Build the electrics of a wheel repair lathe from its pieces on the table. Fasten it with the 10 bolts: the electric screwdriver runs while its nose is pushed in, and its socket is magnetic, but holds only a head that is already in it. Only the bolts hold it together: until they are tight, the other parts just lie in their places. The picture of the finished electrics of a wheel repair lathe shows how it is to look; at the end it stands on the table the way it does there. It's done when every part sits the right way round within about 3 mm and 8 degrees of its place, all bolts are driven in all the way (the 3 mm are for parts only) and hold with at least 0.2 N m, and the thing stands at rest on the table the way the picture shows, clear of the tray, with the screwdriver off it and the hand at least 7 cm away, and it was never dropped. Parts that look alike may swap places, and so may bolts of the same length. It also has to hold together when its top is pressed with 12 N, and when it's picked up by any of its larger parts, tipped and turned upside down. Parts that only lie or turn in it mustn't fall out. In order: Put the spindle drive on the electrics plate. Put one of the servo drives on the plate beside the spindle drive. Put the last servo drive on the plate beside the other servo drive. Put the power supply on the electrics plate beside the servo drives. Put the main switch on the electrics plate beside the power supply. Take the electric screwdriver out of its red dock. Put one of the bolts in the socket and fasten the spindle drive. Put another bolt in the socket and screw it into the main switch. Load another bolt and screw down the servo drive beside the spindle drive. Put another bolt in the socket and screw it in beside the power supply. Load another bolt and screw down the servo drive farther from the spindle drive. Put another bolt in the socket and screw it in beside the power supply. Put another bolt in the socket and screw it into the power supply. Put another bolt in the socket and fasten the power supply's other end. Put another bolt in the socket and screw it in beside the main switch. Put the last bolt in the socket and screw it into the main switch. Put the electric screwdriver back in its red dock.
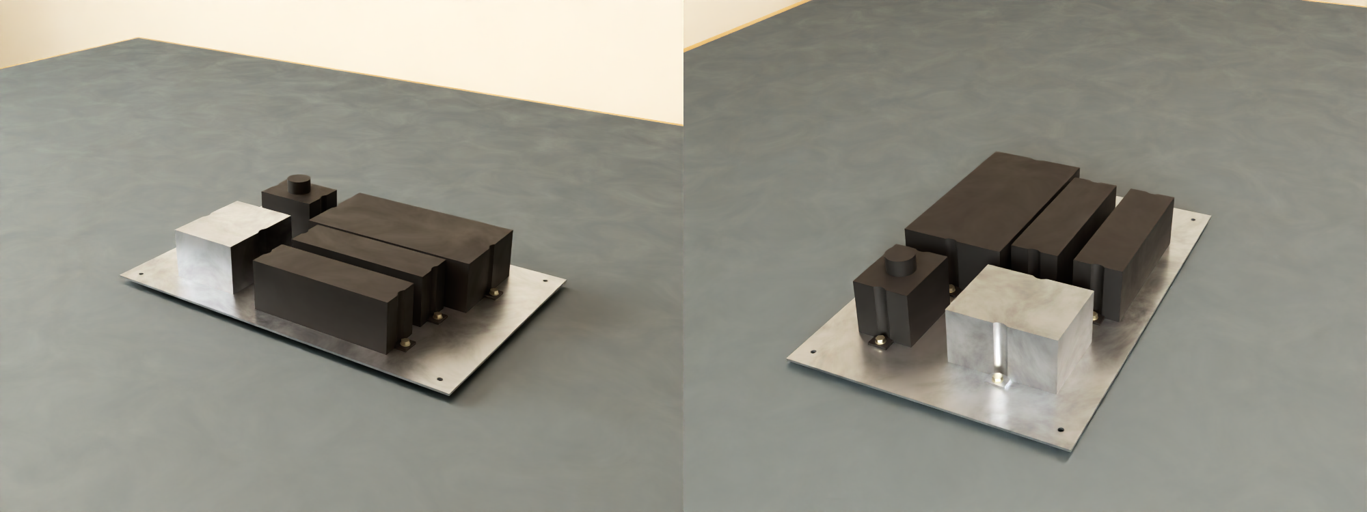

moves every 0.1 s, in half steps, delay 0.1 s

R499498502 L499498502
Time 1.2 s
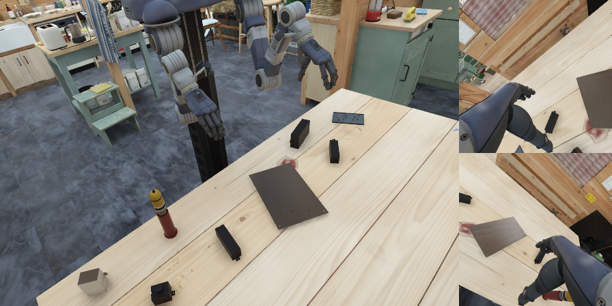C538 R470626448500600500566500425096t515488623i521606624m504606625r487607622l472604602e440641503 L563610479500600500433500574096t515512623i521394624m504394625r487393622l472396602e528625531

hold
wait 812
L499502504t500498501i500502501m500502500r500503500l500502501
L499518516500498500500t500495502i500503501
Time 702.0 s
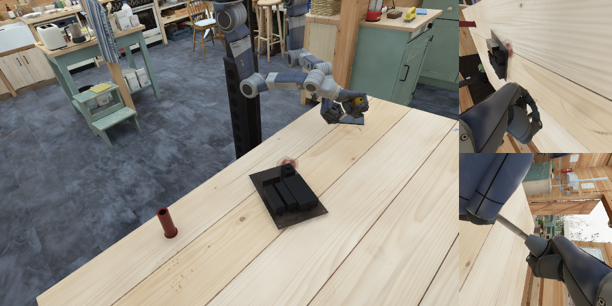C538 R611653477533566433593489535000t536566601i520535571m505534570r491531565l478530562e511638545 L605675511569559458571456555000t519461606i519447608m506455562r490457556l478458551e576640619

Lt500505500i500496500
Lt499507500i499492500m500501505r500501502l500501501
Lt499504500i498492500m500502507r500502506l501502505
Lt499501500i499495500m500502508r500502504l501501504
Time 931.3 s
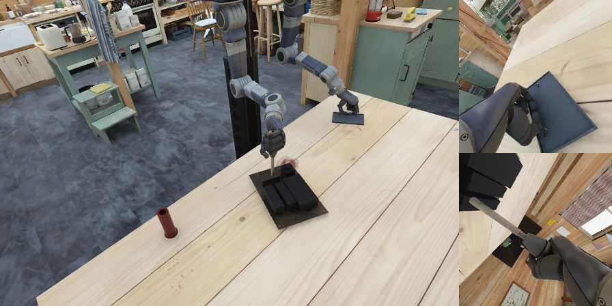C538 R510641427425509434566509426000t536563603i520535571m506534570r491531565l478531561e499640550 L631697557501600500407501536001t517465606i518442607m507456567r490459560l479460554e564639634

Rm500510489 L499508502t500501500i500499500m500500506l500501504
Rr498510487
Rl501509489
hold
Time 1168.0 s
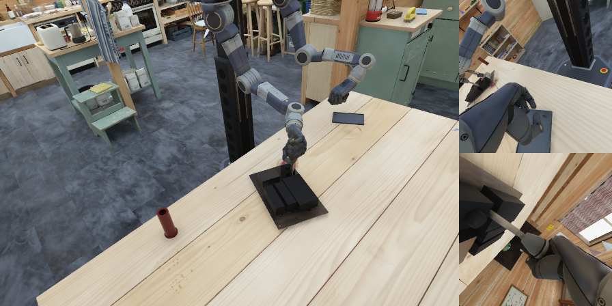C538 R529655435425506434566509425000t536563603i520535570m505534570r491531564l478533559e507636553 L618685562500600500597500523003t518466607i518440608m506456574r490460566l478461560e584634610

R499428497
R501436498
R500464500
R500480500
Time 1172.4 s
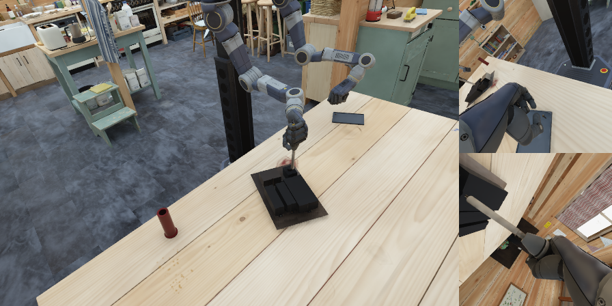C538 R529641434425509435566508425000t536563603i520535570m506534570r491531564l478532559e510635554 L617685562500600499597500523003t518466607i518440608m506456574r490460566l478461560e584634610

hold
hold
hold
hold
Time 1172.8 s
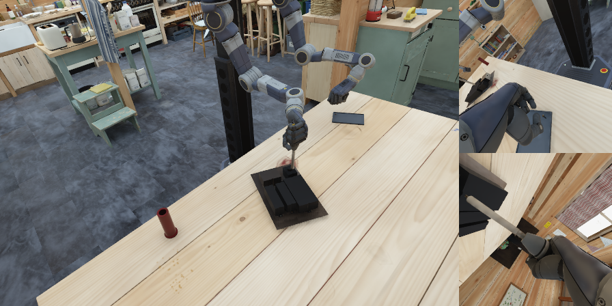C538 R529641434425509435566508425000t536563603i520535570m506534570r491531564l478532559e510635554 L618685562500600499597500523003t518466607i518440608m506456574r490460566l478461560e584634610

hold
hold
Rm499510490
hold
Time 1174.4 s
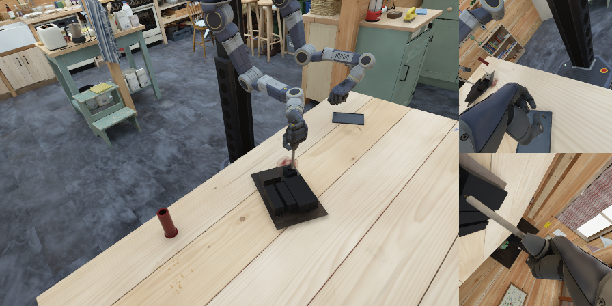C538 R529641434425509435566508425000t536563603i520535570m505534570r491531564l478533559e510635554 L618685562500600499597500523003t518466607i518440608m506456574r490460566l478461560e584634610

hold
hold
hold
hold
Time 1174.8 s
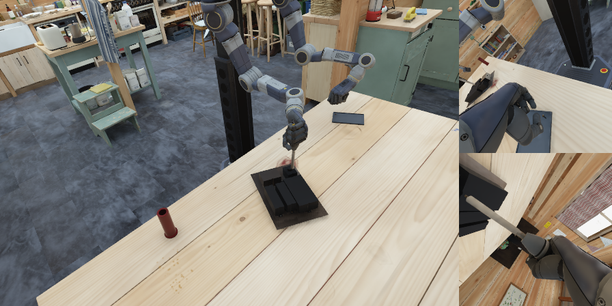C538 R529641434425509435566508425000t536563603i520535570m505534570r491531564l478533559e510635554 L618685562500600499597500523003t518466607i518440608m506456574r490460566l478461560e584634610

Rr500509484
hold
hold
hold
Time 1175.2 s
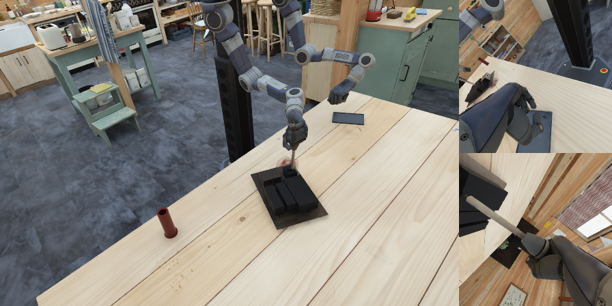C538 R529641434425509435566508425000t536563603i520535570m505534570r491531564l478533559e510635554 L618685562500600499597500523003t518466607i518440608m506456574r490460566l478461560e584634610

hold
hold
hold
hold
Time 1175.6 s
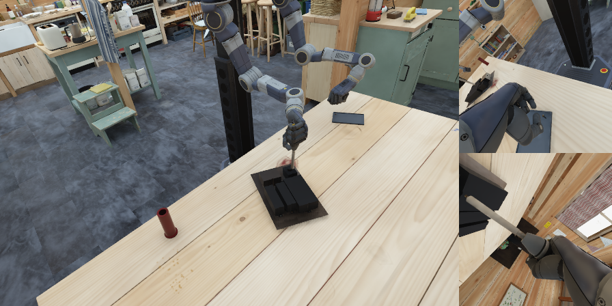C538 R529641434425509435566508425000t536563603i520535570m505534570r491531564l478533559e510635554 L618685562500600499597500523003t518466607i518440608m506456574r490460566l478461560e584634610

hold
hold
hold
hold
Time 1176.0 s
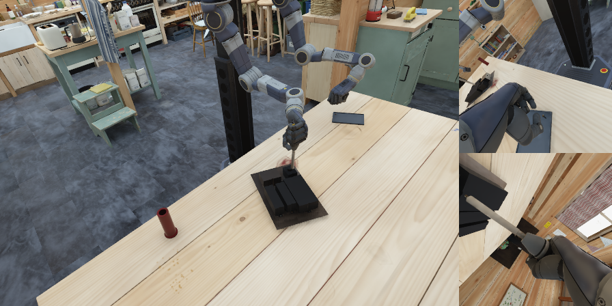C538 R529641434425509435566508425000t536563603i520535570m505534570r491531564l478533559e510635554 L618685562500600499597500523003t518466607i518440608m506456574r490460566l478461560e584634610

hold
hold
hold
hold
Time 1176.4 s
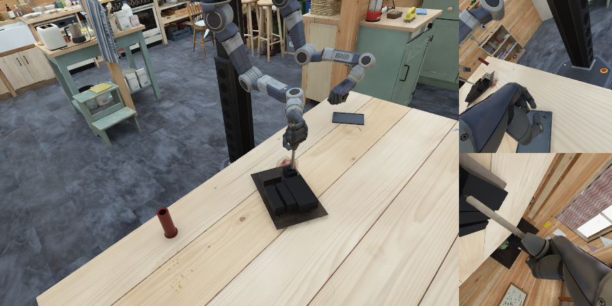C538 R529641434425509435566508425000t536563603i520535570m505534570r491531564l478533559e510635554 L618685562500600499597500523003t518466607i518440608m506456574r490460566l478461560e584634610

hold
hold
hold
hold
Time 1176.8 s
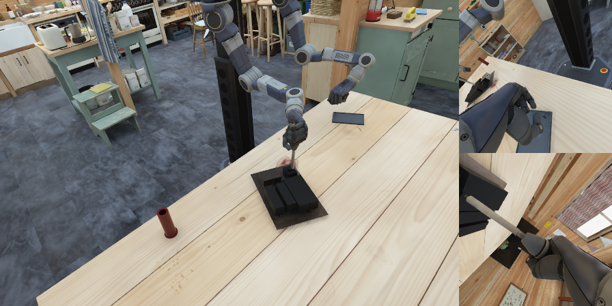C538 R529641434425509435566508425000t536563603i520535570m505534570r491531564l478533559e510635554 L618685562500600499597500523003t518466607i518440608m506456574r490460566l478461560e584634610

hold
Rl501509494
Rm500510490
hold
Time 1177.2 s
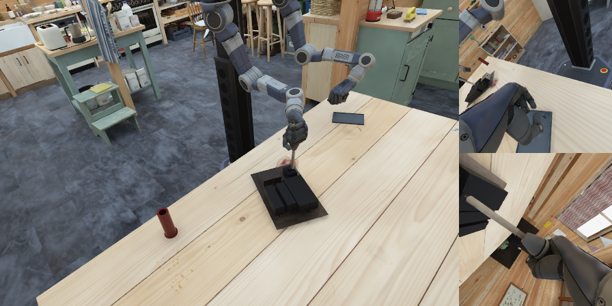C538 R529641434425509435566508425000t536563603i520535570m505534570r491531564l477533559e510635554 L618685562500600499597500523003t518466607i518440608m506456574r490460566l478461560e584634610

hold
hold
hold
hold
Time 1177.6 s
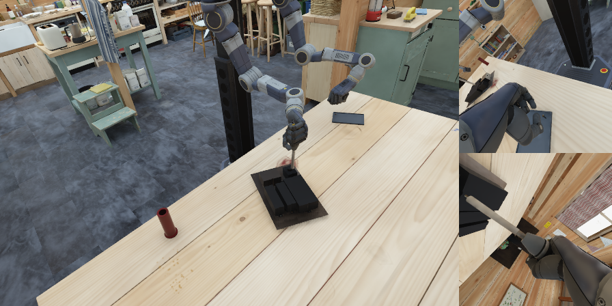C538 R529641434425509435566508425000t536563603i520535570m506534570r491531564l477533559e510635554 L618685562500600499597500523003t518466607i518440608m506456574r490460566l478461560e584634610

hold
hold
hold
hold
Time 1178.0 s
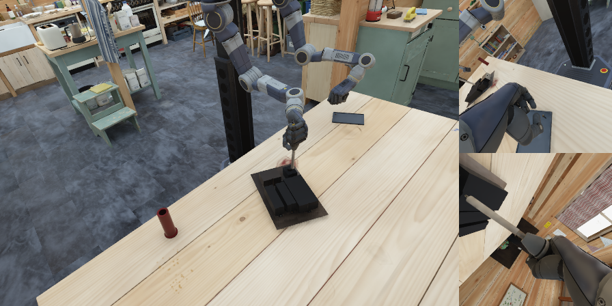C538 R529641434425509435566508425000t536563603i520535570m506534570r491531564l477533559e510635554 L618685562500600499597500523003t518466607i518440608m506456574r490460566l478461560e584634610

hold
hold
hold
hold
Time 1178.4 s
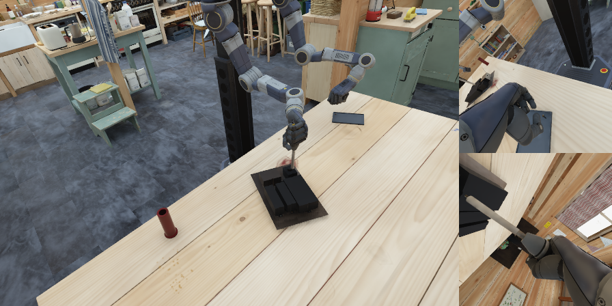C538 R529641434425509435566508425000t536563603i520535570m506534570r491531564l477533559e510635554 L618685562500600499597500523003t518466607i518440608m506456574r490460566l478461560e584634610

hold
hold
hold
hold
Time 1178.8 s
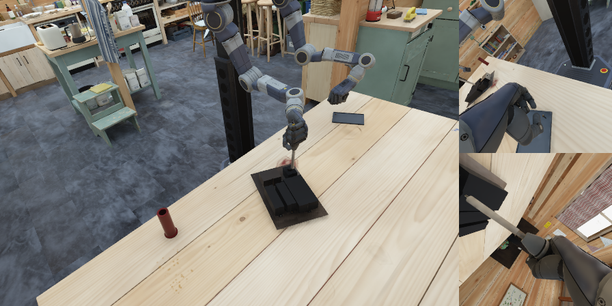C538 R529641434425509435566508425000t536563603i520535570m506534570r491531564l477533559e510635554 L618685562500600499597500523003t518466607i518440608m506456574r490460566l478461560e584634610

hold
hold
hold
hold
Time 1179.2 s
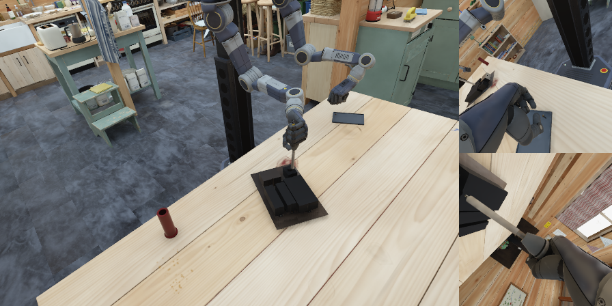C538 R529641434425509435566508425000t536563603i520535570m506534570r491531564l477533559e510635554 L618685562500600499597500523003t518466607i518440608m506456574r490460566l478461560e584634610

hold
hold
hold
hold
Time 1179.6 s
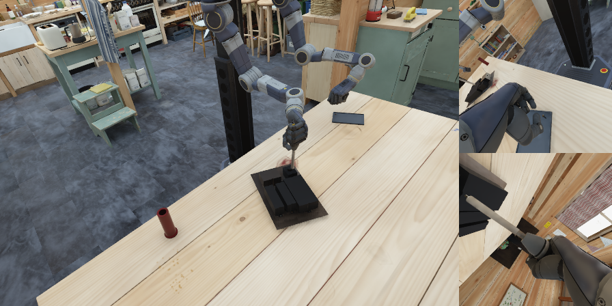C538 R529641434425509435566508425000t536563603i520535570m506534570r491531564l477533559e510635554 L618685562500600499597500523003t518466607i518440608m506456574r490460566l478461560e584634610

hold
Rr499509484
hold
hold
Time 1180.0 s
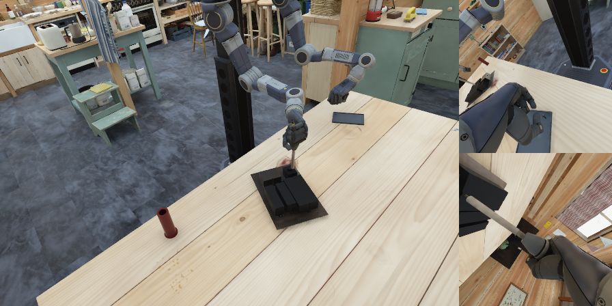C538 R529641434425509435566508425000t536563603i520535570m506534570r491531564l477533559e510635554 L618685562500600499597500523003t518466607i518440608m506456574r490460566l478461560e584634610

hold
hold
hold
hold
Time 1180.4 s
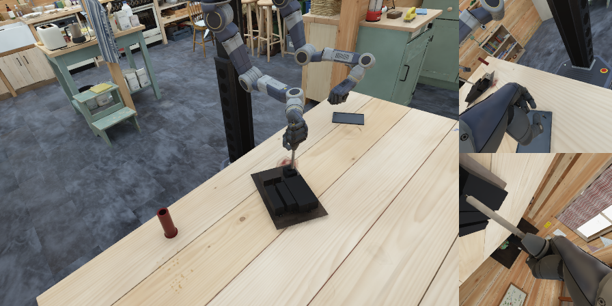C538 R529641434425509435566508425000t536563603i520535570m506534570r491531564l477533559e510635554 L618685562500600499597500523003t518466607i518440608m506456574r490460566l478461560e584634610

hold
Rr500509484
hold
hold
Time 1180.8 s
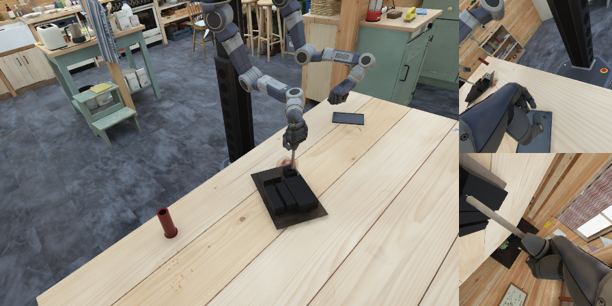C538 R529641434425509435566508425000t536563603i520535570m506534570r491531564l477533559e510635554 L618685562500600499597500523003t518466607i518440608m506456574r490460566l478461560e584634610

hold
hold
hold
hold
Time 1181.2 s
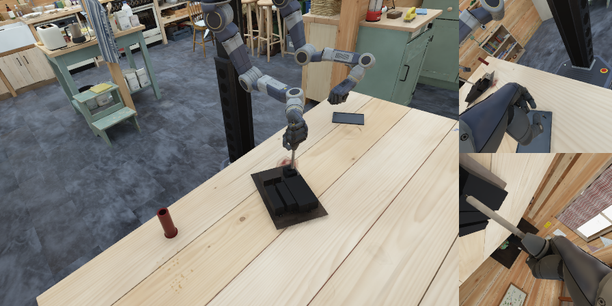C538 R529641434425509435566508425000t536563603i520535570m506534570r491531564l477533559e510635554 L618685562500600499597500523003t518466607i518440608m506456574r490460566l478461560e584634610

hold
hold
hold
hold
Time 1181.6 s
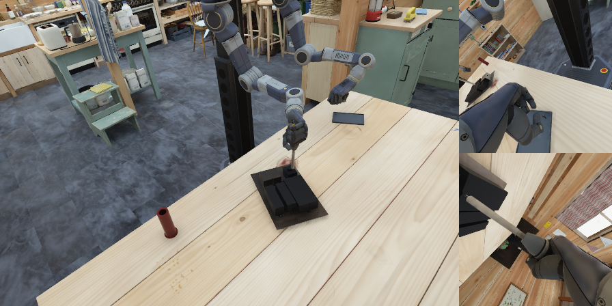C538 R529641434425509435566508425000t536563603i520535570m506534570r491531564l477533559e510635554 L618685562500600499597500523003t518466607i518440608m506456574r490460566l478461560e584634610

hold
hold
hold
hold
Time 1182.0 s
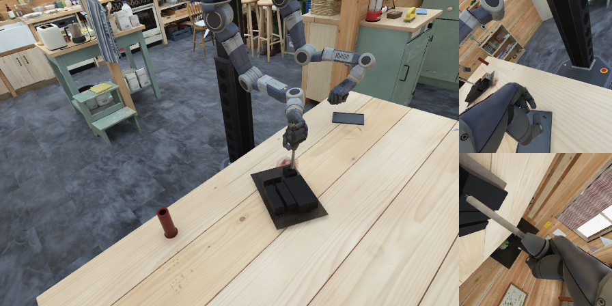C538 R529641434425509435566508425000t536563603i520535570m506534570r491531564l477533559e510635554 L618685562500600499597500523003t518466607i518440608m506456574r490460566l478461560e584634610

hold
hold
hold
hold
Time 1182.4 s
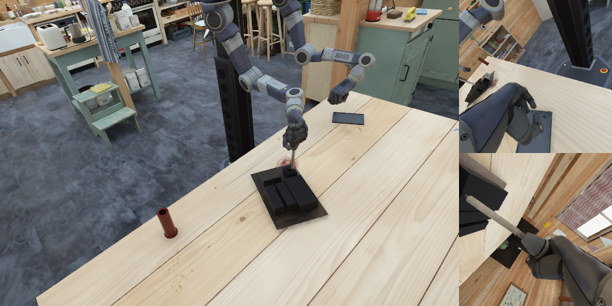C538 R529641434425509435566508425000t536563603i520535570m506534570r491531564l477533559e510635554 L618685562500600499597500523003t518466607i518440608m506456574r490460566l478461560e584634610

hold
hold
hold
hold
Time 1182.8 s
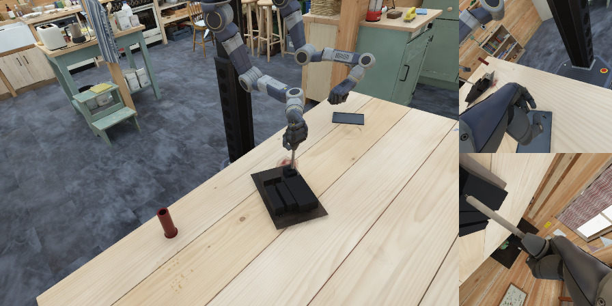C538 R529641434425509435566508425000t536563603i520535570m506534570r491531564l477533559e510635554 L618685562500600499597500523003t518466607i518440608m506456574r490460566l478461560e584634610

hold
hold
hold
hold
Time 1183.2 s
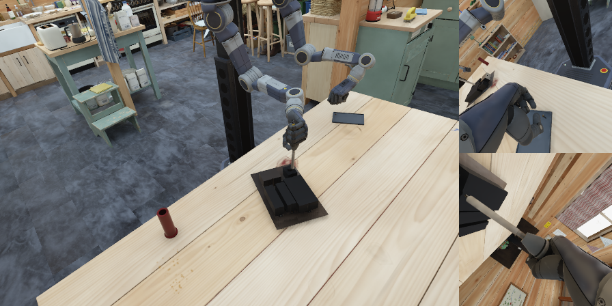C538 R529641434425509435566508425000t536563603i520535570m506534570r491531564l477533559e510635554 L618685562500600499597500523003t518466607i518440608m506456574r490460566l478461560e584634610

Ri502508487
hold
hold
hold
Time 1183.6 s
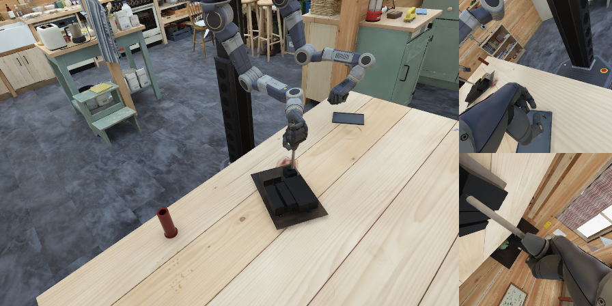C538 R529641434425509435566508425000t536563603i520535570m506534570r491531564l478533559e510635554 L617685562500600499597500523003t518466607i518440608m506456574r490460566l478461560e584634610

hold
hold
hold
hold
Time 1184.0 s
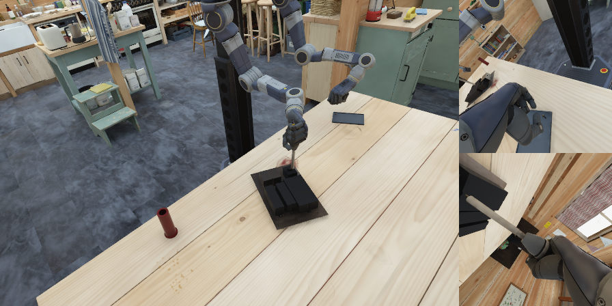C538 R529641434425509435566508425000t536563603i520535570m506534570r491531564l478533559e510635554 L618685562500600499597500523003t518466607i518440608m506456574r490460566l478461560e584634610

hold
hold
Ri501509487
hold
